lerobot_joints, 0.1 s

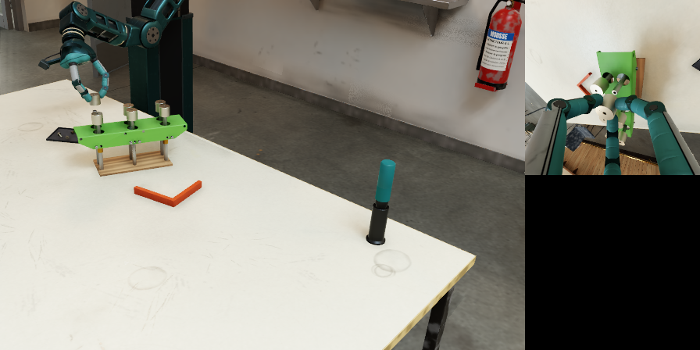R joints 89 40 78 42 -75 164, 230 -552 970, 47 1 -88, -46 86 -24, 24, tips 0 -25 151, 11 6 150, -20 11 151. Torso joints 675. Base. Camera 1596 -1465 1572, -56 69 -46, 76 65 5
{"j1.pos": 89.0, "j2.pos": 39.7, "j3.pos": 77.5, "j4.pos": 41.9, "j5.pos": -75.3, "j6.pos": 164.2, "grip.pos": 16, "thumb_x.pos": 0.0, "thumb_y.pos": -25.0, "thumb_z.pos": 151.2, "index_x.pos": 11.1, "index_y.pos": 6.4, "index_z.pos": 149.6, "middle_x.pos": -19.6, "middle_y.pos": 11.3, "middle_z.pos": 150.6, "t1.pos": 674.9, "forward.pos": 0.0, "left.pos": 0.0, "turn_left.pos": 0.0}

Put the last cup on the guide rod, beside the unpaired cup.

{"j1.pos": 89.1, "j2.pos": 39.5, "j3.pos": 75.2, "j4.pos": 42.1, "j5.pos": -72.8, "j6.pos": 164.2, "grip.pos": 6, "thumb_x.pos": 0.0, "thumb_y.pos": -13.1, "thumb_z.pos": 146.3, "index_x.pos": 6.0, "index_y.pos": 2.4, "index_z.pos": 147.5, "middle_x.pos": -8.6, "middle_y.pos": 1.3, "middle_z.pos": 144.6, "t1.pos": 675.0, "forward.pos": 0.0, "left.pos": 0.0, "turn_left.pos": 0.0}
